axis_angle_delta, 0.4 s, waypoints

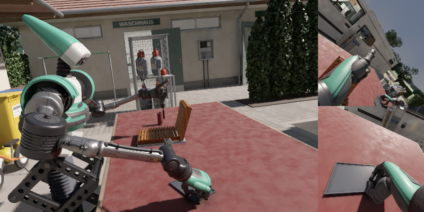R 533 -399 8, -5 30 -95, 100 0 -6, 0, tips 17 36 107, 18 58 108, 7 44 74, -10 40 66, -21 39 59. L 536 197 278, 0 -100 4, -99 0 -10, 0, tips 66 -95 79, 22 -44 77, 5 -39 75, -11 -36 73, -28 -42 75. Base. Camera 358 -1040 481, 12 97 -22, 99 -14 -9

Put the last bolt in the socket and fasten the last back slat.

right position: 0.0 0.0 -0.2; rotation: -0.25 -0.89 -0.37 0.3; gripper: 0.0; thumb: 0.0 0.0 0.0; index: 0.0 0.0 0.0; middle: 0.0 0.0 0.0; ring: 0.0 0.0 0.0; little: 0.0 0.0 0.0
left position: 0.0 0.0 0.1; rotation: 0.99 -0.10 -0.07 0.4; thumb: -0.1 -0.1 -0.1; index: 0.0 -0.1 -0.3; middle: 0.0 -0.1 -0.5; ring: 0.0 -0.1 -0.5; little: 0.0 0.0 -0.1
base: 0.0 0.0 0.0
